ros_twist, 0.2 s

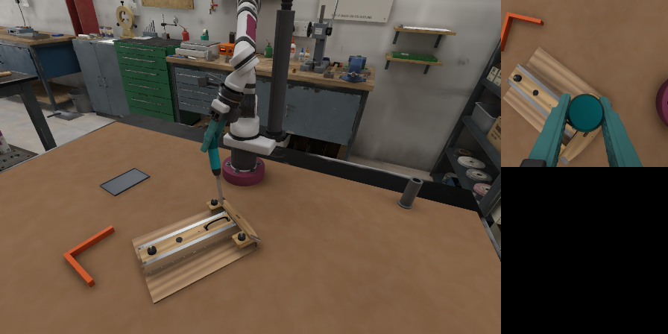R 243 -4 249, 19 -33 -92, -98 2 -21, 34. Camera 785 337 599, -78 -30 -55, -39 92 4

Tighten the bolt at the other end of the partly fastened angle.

twist: {linear: {x: -0.031, y: -0.026, z: -0.065}, angular: {x: 0.20, y: -0.10, z: 0.03}}
gripper: {position: 0.025}
